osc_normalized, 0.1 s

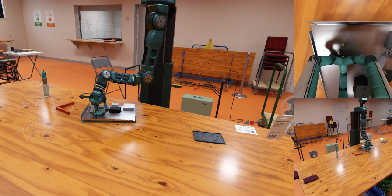R 339 -277 13, 0 0 -100, -96 28 0, 0, tips 0 -8 136, 8 4 136, -6 4 136. Base. Camera 1263 180 494, -93 -17 -34, -19 98 5

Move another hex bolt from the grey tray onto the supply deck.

[-0.001, 0.001, -0.004, 0.000, 0.000, 0.000, 0.99, 0.000, -0.025, 0.006, 0.025, 0.012, 0.006, -0.025, 0.012, 0.012, 0.000, 0.000, 0.000]
